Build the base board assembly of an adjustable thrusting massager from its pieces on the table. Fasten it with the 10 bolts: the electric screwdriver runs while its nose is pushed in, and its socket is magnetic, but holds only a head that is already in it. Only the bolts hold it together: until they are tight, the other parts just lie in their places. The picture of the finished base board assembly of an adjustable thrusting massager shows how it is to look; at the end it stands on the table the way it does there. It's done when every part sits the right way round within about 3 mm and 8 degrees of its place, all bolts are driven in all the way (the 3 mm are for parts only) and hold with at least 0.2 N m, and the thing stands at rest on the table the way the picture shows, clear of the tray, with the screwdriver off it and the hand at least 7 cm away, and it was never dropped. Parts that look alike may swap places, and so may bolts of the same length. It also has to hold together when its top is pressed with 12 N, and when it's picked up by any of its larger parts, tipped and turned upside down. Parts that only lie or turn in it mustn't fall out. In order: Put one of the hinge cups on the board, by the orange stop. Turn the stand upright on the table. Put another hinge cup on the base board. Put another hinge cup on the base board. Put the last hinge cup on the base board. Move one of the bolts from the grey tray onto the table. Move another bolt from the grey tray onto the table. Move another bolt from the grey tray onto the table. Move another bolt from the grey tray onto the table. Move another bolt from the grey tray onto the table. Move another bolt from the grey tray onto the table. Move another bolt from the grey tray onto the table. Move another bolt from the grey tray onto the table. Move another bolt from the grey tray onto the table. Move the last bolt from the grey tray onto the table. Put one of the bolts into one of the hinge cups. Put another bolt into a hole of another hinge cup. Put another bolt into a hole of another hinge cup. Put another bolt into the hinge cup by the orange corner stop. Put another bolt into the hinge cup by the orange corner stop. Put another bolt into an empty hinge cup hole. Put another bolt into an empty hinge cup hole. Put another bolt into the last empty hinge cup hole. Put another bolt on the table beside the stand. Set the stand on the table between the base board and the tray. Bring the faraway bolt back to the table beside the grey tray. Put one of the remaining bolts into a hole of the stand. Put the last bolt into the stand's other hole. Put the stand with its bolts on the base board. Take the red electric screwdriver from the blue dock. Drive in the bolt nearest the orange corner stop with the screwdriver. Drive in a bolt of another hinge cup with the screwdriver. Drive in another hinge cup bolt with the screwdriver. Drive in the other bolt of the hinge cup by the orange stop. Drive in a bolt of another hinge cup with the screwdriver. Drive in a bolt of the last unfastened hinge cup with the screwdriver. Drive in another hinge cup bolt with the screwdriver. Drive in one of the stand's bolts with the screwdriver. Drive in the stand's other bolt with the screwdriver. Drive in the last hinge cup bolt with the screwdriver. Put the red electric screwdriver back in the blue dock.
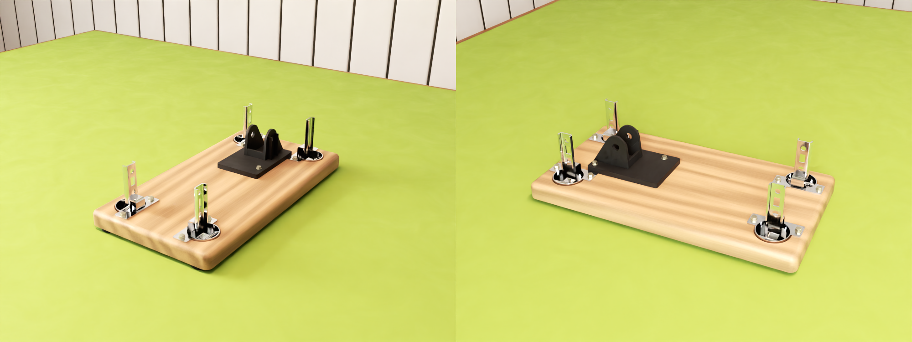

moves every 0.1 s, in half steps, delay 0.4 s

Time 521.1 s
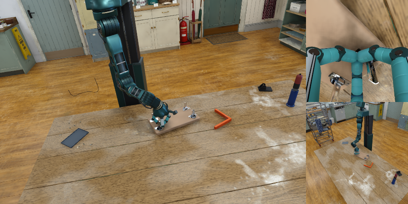C534 R498707494500600500418500443000t500492636i507504636m493504636e446651539

Rt500498500i502501500m498501500
Rt500497500i503501500m497502500
hold
hold
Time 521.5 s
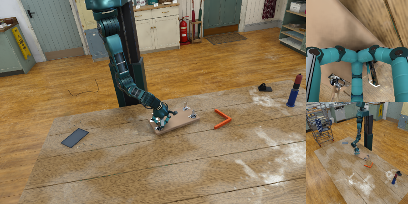C534 R498707494500600500418500443000t500492636i508504637m493504636e446651539

Rt500499500
R500498500t500497500i502501500m498501500
hold
R500496500496500499500t500496500i503502500m497502500
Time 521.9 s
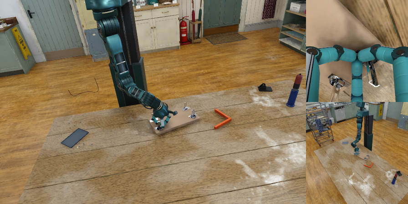C534 R498707494500600500418500443006t500489636i510506637m490506636e446651539

R501496502487500500500
R499496502482500501500
R499494502480500502500
R501492502485500500500
